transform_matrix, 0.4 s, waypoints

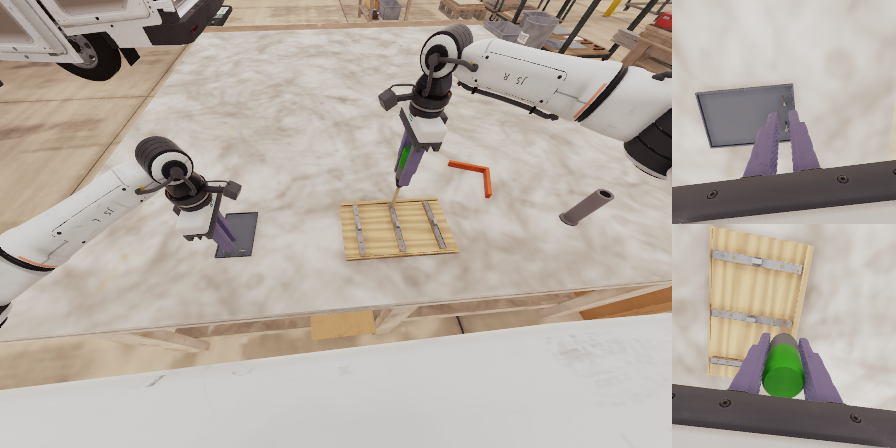R 545 -219 152, 1 2 -100, 100 -1 1, 37. L 453 232 52, 0 0 -100, -100 -1 0, 14. Base. Camera 141 -7 547, 56 -6 -82, -11 -99 0
right matrix: 0.014 1.000 0.012 0.545 1.000 -0.014 0.020 -0.219 0.020 0.011 -1.000 0.152; gripper: 0.037
left matrix: 0.013 -1.000 0.003 0.453 -1.000 -0.013 -0.003 0.232 0.003 -0.003 -1.000 0.052; gripper: 0.014
base: 0.000 0.000 0.000

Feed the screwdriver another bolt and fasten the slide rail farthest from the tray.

right matrix: 0.015 1.000 0.003 0.544 1.000 -0.015 0.023 -0.219 0.023 0.002 -1.000 0.148; gripper: 0.027
left matrix: 0.029 -0.999 -0.035 0.454 -1.000 -0.029 -0.004 0.238 0.003 0.035 -0.999 0.046
